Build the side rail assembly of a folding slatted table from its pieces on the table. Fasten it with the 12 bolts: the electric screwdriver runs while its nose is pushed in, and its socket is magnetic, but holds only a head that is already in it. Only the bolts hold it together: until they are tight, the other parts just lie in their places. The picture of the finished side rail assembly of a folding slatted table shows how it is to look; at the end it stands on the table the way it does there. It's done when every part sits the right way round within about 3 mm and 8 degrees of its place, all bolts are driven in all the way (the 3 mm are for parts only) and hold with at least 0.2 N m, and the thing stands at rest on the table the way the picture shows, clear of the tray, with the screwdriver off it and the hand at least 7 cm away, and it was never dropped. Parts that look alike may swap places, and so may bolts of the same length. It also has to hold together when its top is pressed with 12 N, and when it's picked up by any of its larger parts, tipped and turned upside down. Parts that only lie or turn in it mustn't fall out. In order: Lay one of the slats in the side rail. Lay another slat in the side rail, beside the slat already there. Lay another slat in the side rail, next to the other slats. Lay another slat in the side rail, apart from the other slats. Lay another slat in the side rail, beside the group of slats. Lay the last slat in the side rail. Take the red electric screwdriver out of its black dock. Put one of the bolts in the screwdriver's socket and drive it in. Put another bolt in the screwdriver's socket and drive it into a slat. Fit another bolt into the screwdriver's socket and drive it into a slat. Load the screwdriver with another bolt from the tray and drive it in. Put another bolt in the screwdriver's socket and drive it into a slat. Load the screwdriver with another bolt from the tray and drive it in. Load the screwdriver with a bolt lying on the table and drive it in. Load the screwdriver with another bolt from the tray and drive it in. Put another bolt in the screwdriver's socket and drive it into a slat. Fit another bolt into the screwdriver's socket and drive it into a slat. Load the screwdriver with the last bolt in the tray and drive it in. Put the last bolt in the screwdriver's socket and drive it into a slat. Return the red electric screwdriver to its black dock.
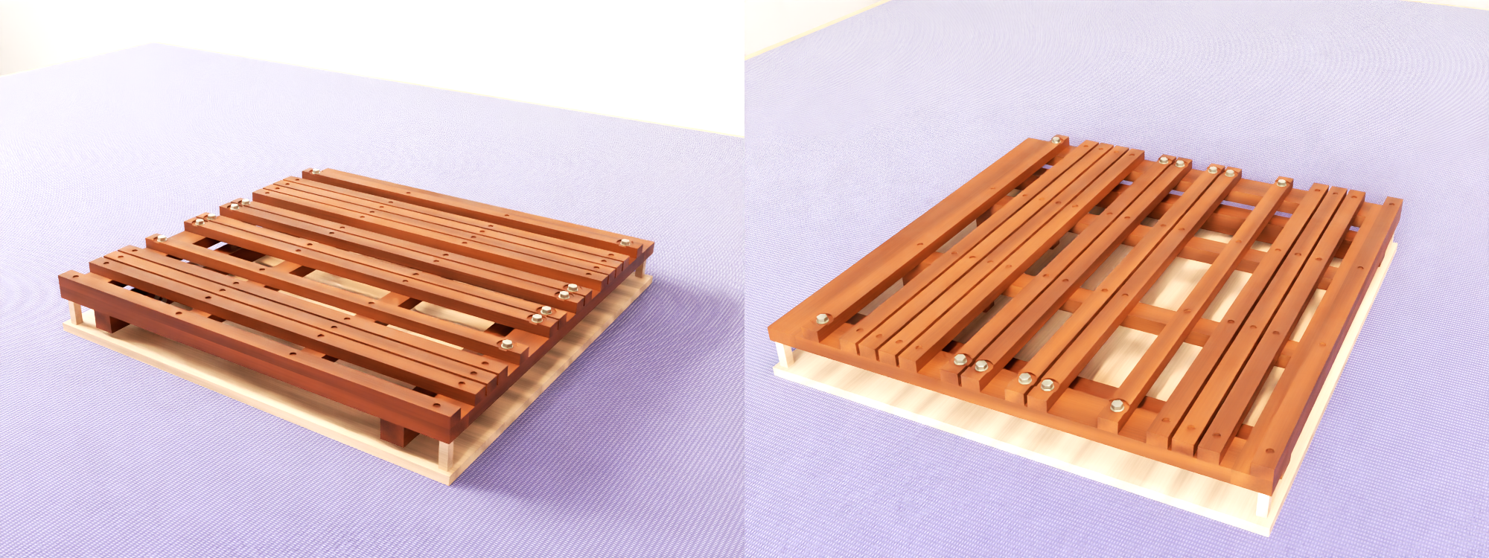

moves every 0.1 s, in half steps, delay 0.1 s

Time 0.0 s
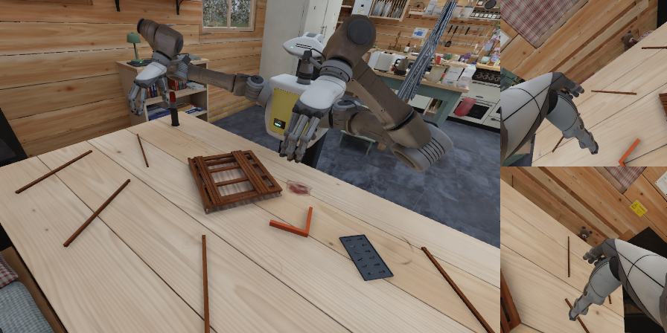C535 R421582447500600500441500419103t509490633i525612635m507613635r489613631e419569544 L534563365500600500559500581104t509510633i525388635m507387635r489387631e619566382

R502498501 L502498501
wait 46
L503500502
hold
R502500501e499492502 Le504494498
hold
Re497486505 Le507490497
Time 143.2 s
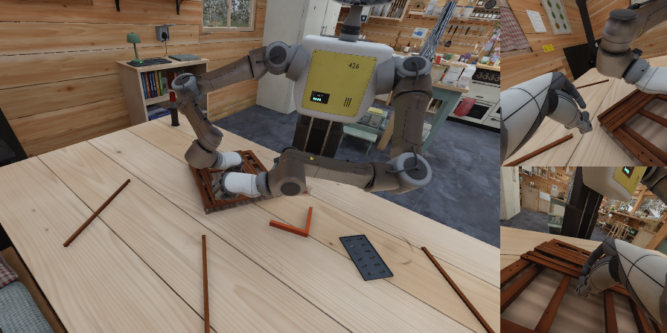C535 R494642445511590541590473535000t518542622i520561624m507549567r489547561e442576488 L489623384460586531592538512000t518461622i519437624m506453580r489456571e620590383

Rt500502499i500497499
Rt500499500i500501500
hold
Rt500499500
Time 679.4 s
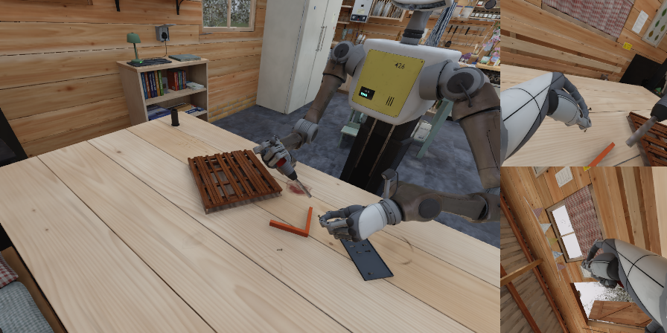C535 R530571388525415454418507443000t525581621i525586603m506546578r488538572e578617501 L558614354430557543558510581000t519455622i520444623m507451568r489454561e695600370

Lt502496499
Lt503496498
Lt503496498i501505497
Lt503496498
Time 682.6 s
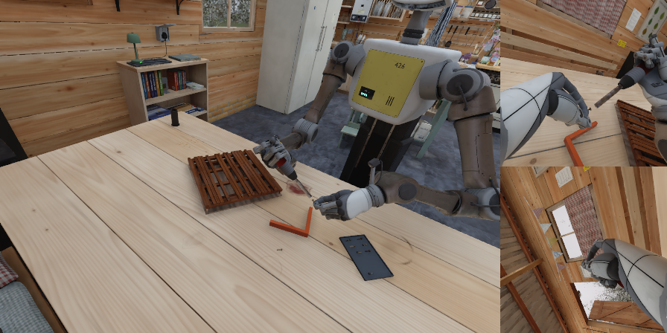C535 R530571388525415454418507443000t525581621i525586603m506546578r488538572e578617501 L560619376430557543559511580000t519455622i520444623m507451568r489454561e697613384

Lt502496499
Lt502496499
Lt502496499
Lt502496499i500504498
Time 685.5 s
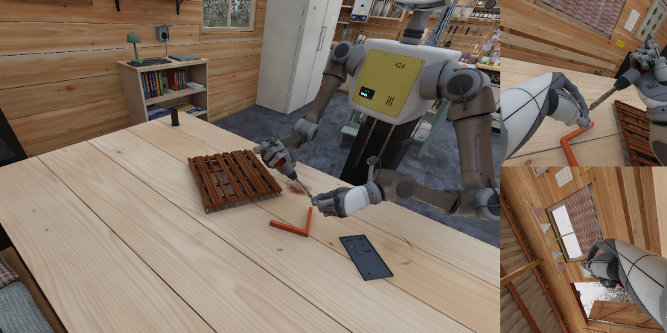C535 R530571388525415454418507443000t525581621i525586603m506546578r488538572e578617501 L558618377430556544559510580000t519455622i521444623m507451568r489453561e695612383

L498496503t503492497
L497496501t503492496m500500499
L497496501t503492496
L497496501500498500500t503492496
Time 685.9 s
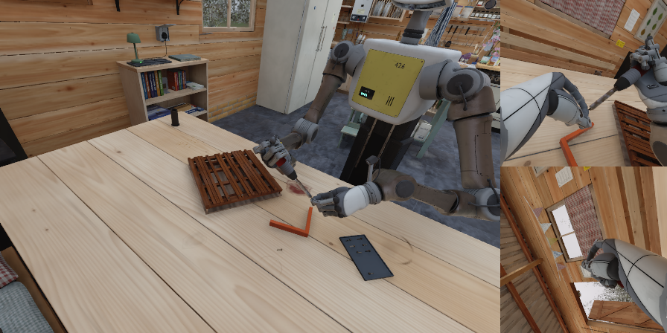C535 R530571388525415453418507443000t525581621i525586603m506546578r488538572e578617501 L558617376430556544559510580000t519455622i521444623m507451568r489453561e694612383

L499496502501494498500t503492496
R502496504 L501496503505492496500t503492496
L501496505509488493500t503492496
L501498505511484493500t503492496
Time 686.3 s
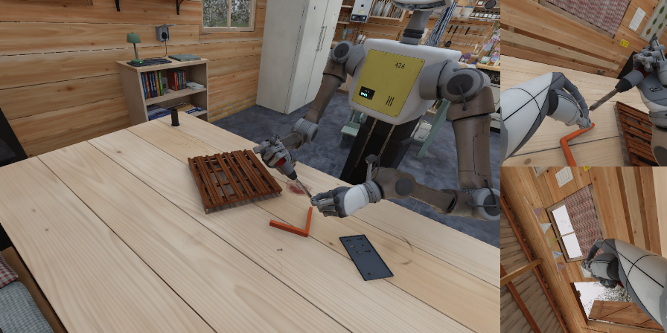C535 R530571388525415454418507443000t525581621i525586603m506546578r488538572e578617501 L558617376429556542554506584000t519455622i521444623m507451567r489453561e693614385

L501498505511484493500t503492497
L501498505510484494500t503492497
L502498508510484494500t503492496
L502498508511488493500t503492496
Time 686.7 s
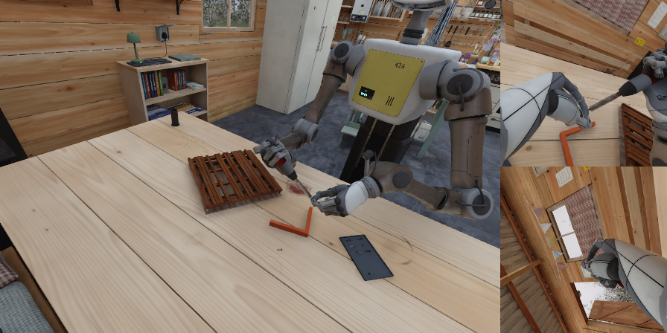C535 R530571388525415454418507443000t525581621i525586603m506546578r488538572e578617501 L558617377427556539546498589000t519455622i521444623m507451567r489453561e690617389

L500498504515496490500t504492496
L499498502517504491500t504492496
L500498500516510493500t504492496
L500498500513512494500t504492497e501468456
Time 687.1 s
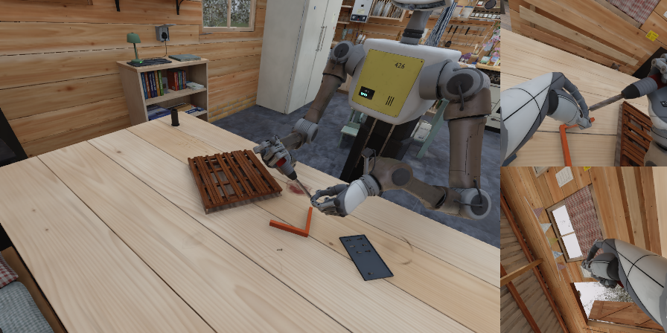C535 R530571388525415453418507443000t525581621i525586603m506546578r488538572e578617501 L558618377430555546545483588000t519455622i521444623m507451567r489453561e688616387

L500496500513512494500t504492497
L498496499513514494500t504492496
L498498499513514494500t504492496
L500498500512512496500t504492496
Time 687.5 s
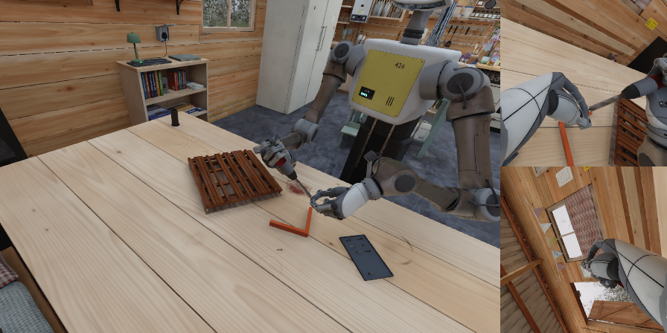C535 R530571388525415453418507443000t525581621i525586603m506546578r488538572e578617501 L558618377438553558552473581000t519455622i521444623m507451567r489453561e688609378

L500498500512512496500t504492496
L500498500513512494500t504492496
L498498499513512494500t504492496
L498498499513512494500t504492497
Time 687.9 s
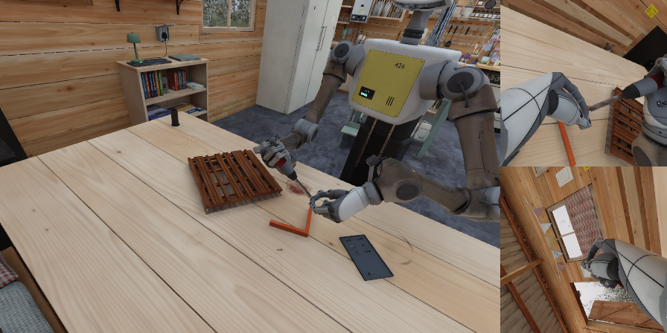C535 R530571388525415454418507443000t525581621i525586603m506546578r488538572e578617501 L558618377445549568557463573000t519455622i521444623m507451567r489453561e688604373

R501496503499498497500 L499498502513512494500t504492497
L499496502513514494500t504492497
Rr499502496 L500498500513514494500t504492496
L498498499512512496500t504492496
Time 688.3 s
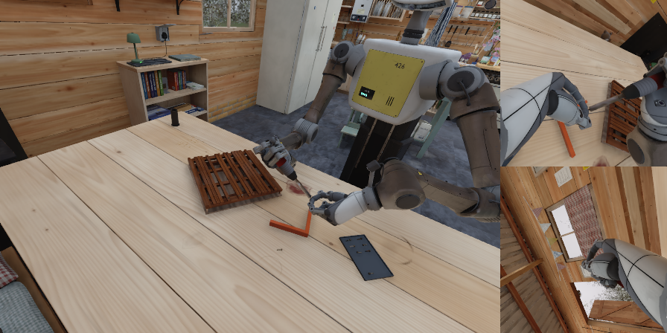C535 R530571388525415454418507443000t525581621i525586603m506546578r488538572e578617501 L558618378454543577562454563000t519455622i521444623m507451567r489453561e685598368

L500498500510512494500t504492496
L499498502511512493500t504492497
L499498502513512494500t504492497
L500498500513512494500t504492497e476482486
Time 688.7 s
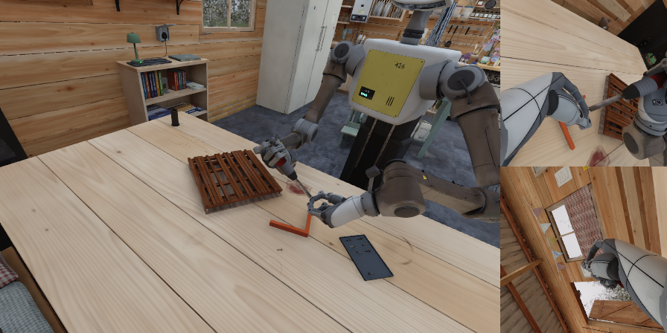C535 R530571388525415454418507443000t525581621i525586603m506546578r488538572e578617501 L558618378461539584565447554000t519455622i521444623m507451567r489453561e683596365

L500498500513512494500t505492496
L498498499512512496500t505492496
L499500502512512496500t504492496
L499498502513512494500t504492497
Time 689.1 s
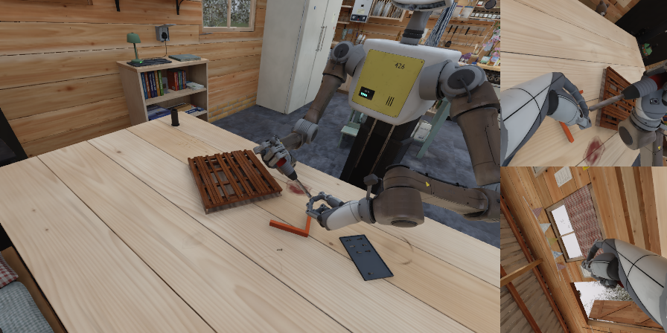C535 R530571388525415454419507443000t525581621i525586603m506546578r488538572e578618501 L558617378471530591567439541000t519455622i521444623m507451567r489453561e678593363

L499498502513514494500t504492497
L497498501512514496500t504492497
L499500502512512496500t505492496
L499500502511512493500t505492496
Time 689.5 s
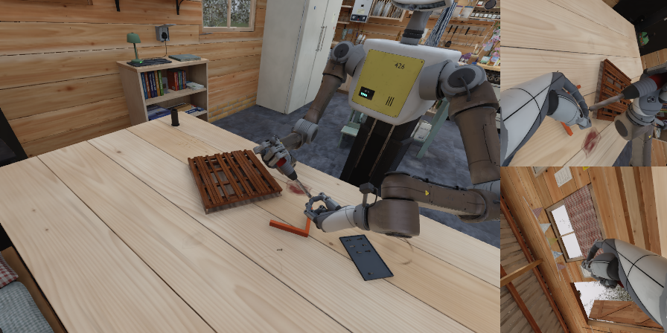C535 R530571388525415454418507443000t525581621i525586603m506546578r488538572e578618501 L558617378481521596568433529000t519455622i521444623m507451567r489453561e672591363

L499500502511512493500t505492496
L496498502512512496500t505492496
L498500503512512496500t505492496
L499498502510510494500t505492496
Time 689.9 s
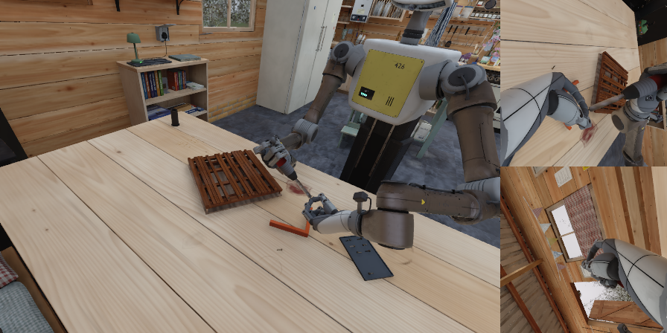C535 R530571388525415454418507443000t525581621i525586603m506546578r488538572e578618501 L558617378490513599567428516000t519455622i521444623m507451567r489453561e665590363

Lt505492496
L501496503t505492496
Lt505492496
Lt505492497
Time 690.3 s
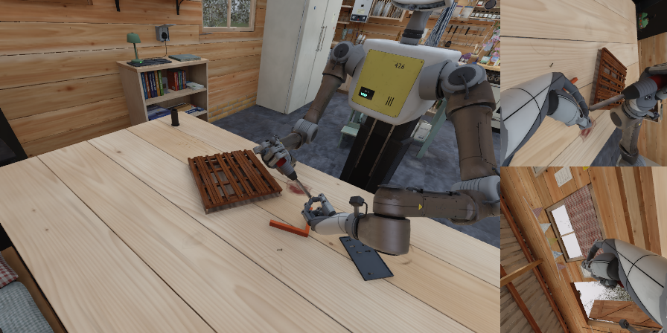C535 R530571388525415454419507443000t525581621i525586603m506546578r488538572e578618501 L558617378493511599566426513000t519455622i521444623m507451567r489453561e663590363

Lt505492497
Lt505492496
Lt504493497i500507496
L502496504t504494498i500505497
Lt503495498i500504498
L505498503t502496498i500503498m500500501
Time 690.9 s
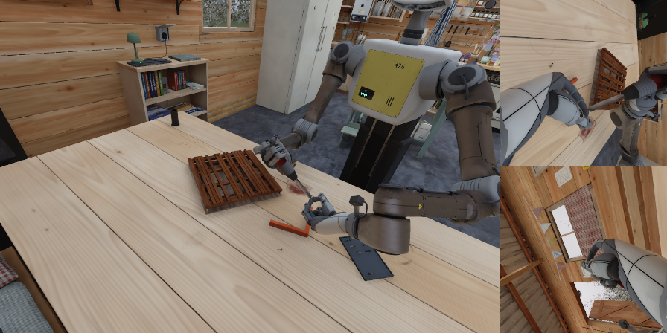C535 R530571388525415454419507442000t525581621i525586603m506546578r488538572e578618501 L558617378493511599566426513000t519455623i520444623m507451567r489453561e663590363

L505500503t502497498m499501502r500501501
L506502501t502497499m499501503r500501502
L505504499t502497499i501502499m500501503r500501503
L507504500t501497499i500502499m500500503
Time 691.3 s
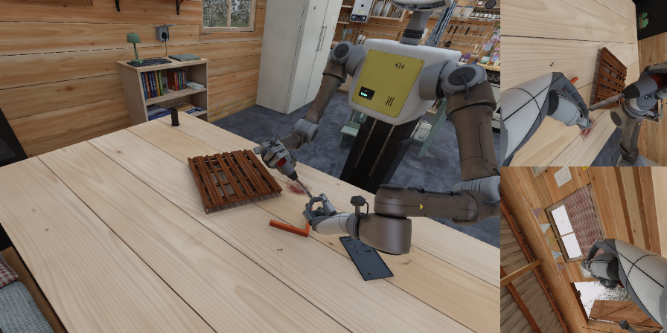C535 R530571388524415454419508442000t525581621i525586603m506546578r488538572e578618501 L559618378493511599566426513000t519455622i520443623m507452570r489454562e664590363

L509504501t501498499m500500503r500501502
L510504499t501498499
L510506499r500501501
Lm500500501r500500501
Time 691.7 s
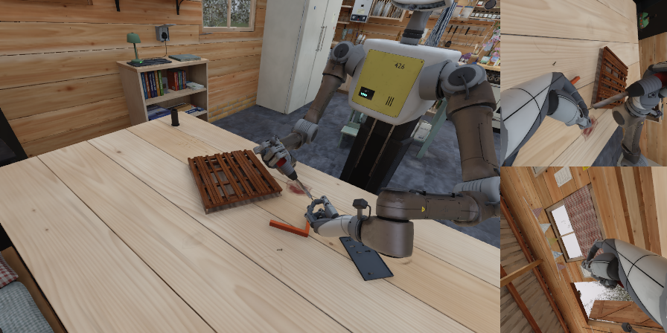C535 R530571388525415454419508442000t525581621i525586603m506546578r488538572e578618501 L561619377493511599566426513000t519454622i520444623m507453573r489455565e665591363

L503500502m500500501
Lr500500501
Li500502500m500500501
hold
Lm500500501
Lt500498499
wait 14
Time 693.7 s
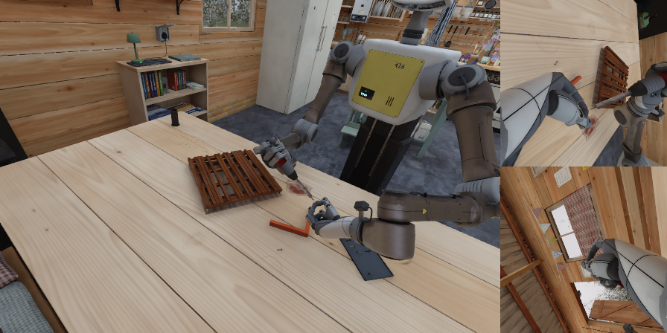C535 R530571388525415454419508442000t525581621i525586603m506546578r488538572e578618501 L561620377493511599566426513000t519454622i520444624m507453574r489455566e665591363

hold
hold
hold
hold
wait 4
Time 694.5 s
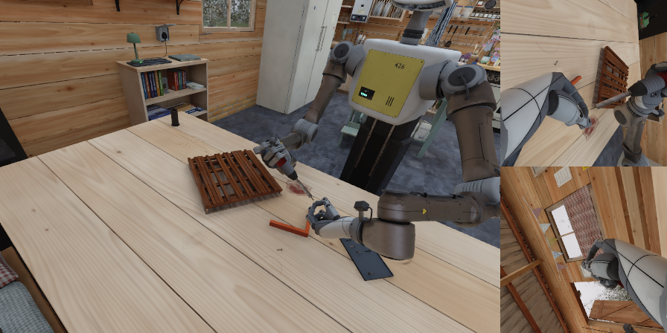C535 R530571388525415454419508442000t525581621i525586603m506546578r488538572e578618501 L561620377493511599566426513000t519454622i520444624m507453574r489455566e665591363

hold
hold
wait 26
R500494504
R490486508499500502500
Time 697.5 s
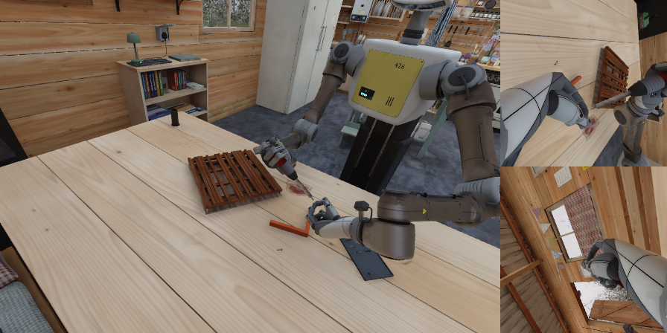C535 R530571388525415454419508442000t525581621i525586603m506546578r488538572e578618501 L561620377493511599566426513000t519454622i520444624m507453574r489455566e665591363

R482478510502500504500 L500498504499502502500
R481476508508498510500 L493502503495502501500
R486478503511496516500e454482514 L488504500487500502500
R498484496515494521500e458480512 L486504501475500503500
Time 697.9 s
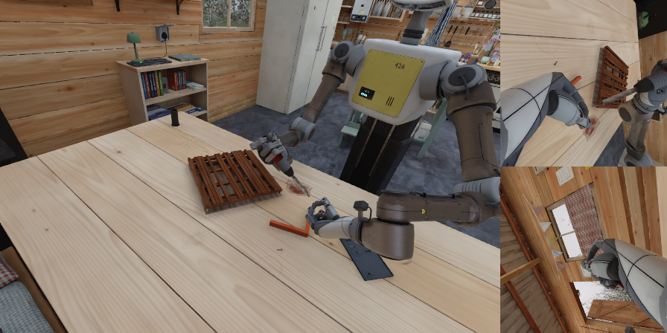C535 R526568388529418451419506442000t525581621i525586603m506546578r488538572e571615504 L560621376493513599567427514000t519454622i520444624m507453574r489455566e664590363

R509494489519494523500 L486502501466502506500
R514500488520494526500e458480512 L487502502462502505500
R513508489520492526500 L486502501462502505500
R509516493520492526500e456476515 L486502501462502505500
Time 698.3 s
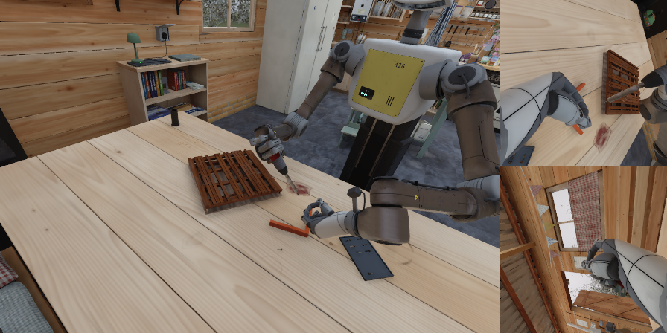C535 R528568386543429444421500439000t525581621i525586603m506546578r488538572e565613507 L558623376494533594569433528000t519454622i520444624m507453574r489455566e664588362

R504520498520494526500 L486504503462502505500
R501522498521494527500 L488504504462502505500
R500520500521492527500 L486502503462502505500
R501520503520492526500e460470513 L486502503462502505500
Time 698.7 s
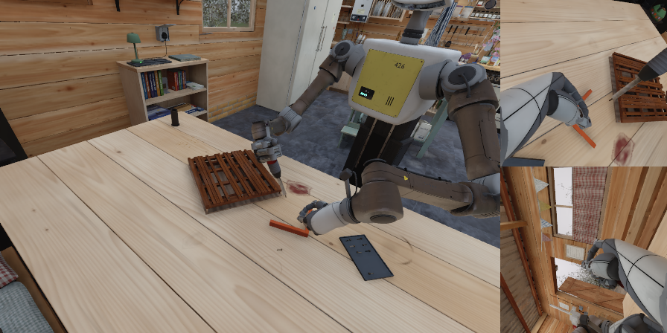C535 R530574384560450437425494434000t525581621i525586603m506546578r488538572e553606512 L554625374494560580572448545000t519454622i520444624m507453574r489455566e664586360

R501520503520494526500 L486504503462502505500
R499520502521494527500 L488506504461502507500
R499520502521492527500 L488504504461502507500
R501522503520492526500 L489506507462502505500
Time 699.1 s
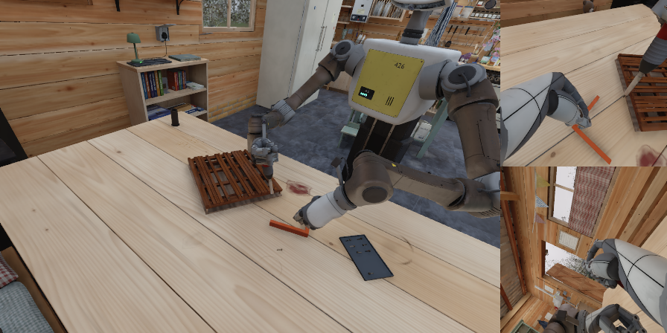C535 R530579383569468435430490430000t525581621i525586603m506546578r488538572e547601514 L551627373493578562575463555000t519454622i520444624m507453574r489455566e664586360

R502522501520494526500 L489506507464502506500
R500522500521494527500 L487508506464502506500
R502524501521494527500i500493498 L487508506462502505500
R501528503518494525500 L487508506462502505500
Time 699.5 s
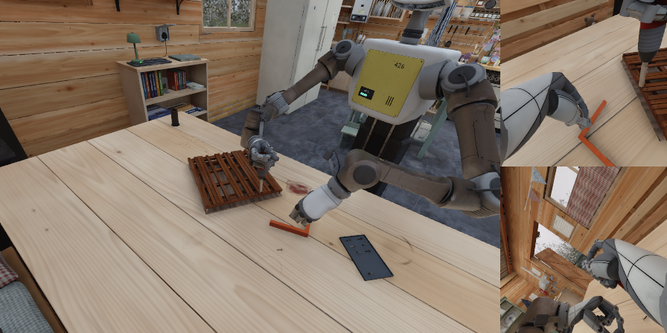C535 R530585383576490436435488425000t525581621i525586603m506546578r488538572e539593516 L548629373490592539577482562000t519454622i520444624m507453574r489455566e662588362

R500532504515494521500 L487508506464502506500e482510510
R501526503511496513500 L490508506472502504500
R502516501 L491506504480502502500
R503510502 L495504501487500502500
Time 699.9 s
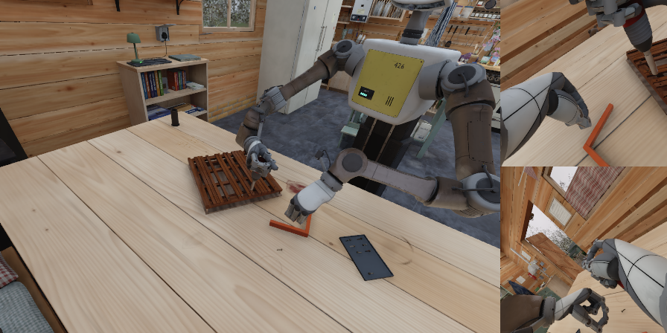C535 R530593383579507439440488421000t525582621i525585603m506546578r488538572e536589516 L545631372488598514578501563000t519454622i520444624m507453574r489455566e658590364

R502506504 L496502502490500501500
R501502503501500503500 L498500503
R501502503 L499498502
hold
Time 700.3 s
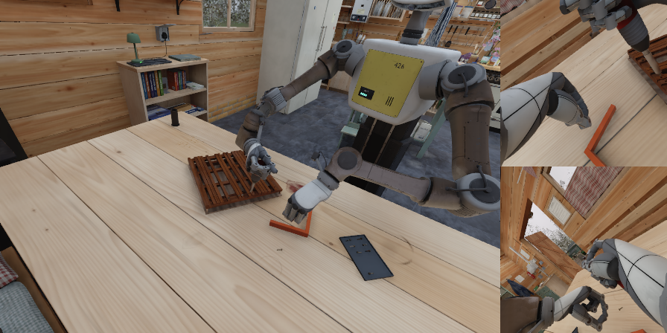C535 R530595383579508439440488421000t525582621i525585603m506546578r488538572e536590516 L544632372487599508578505562000t519454622i520444624m507453574r489455566e657591365

R503498502502500501500 L499500502
hold
hold
hold
